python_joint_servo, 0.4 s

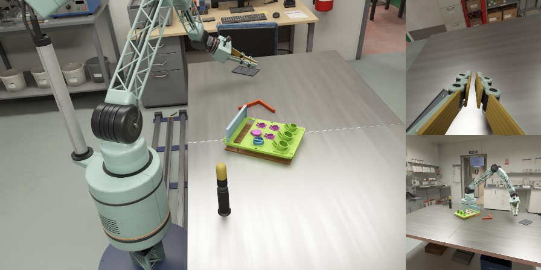R joints -12 51 94 -91 50 -22, 1025 -46 862, 52 -67 -53, -85 -44 -29, 10. Torso joints 6. Base. Camera -683 -901 1708, 66 49 -57, 54 -84 -9
arm.servo_j([-0.215, 0.898, 1.647, -1.582, 0.868, -0.378])
arm.gripper.move(0.010)
torso.move(0.006)
base.move(0.000, 0.000, 0.000)

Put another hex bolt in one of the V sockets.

arm.servo_j([-0.234, 0.975, 1.575, -1.727, 0.867, -0.557])
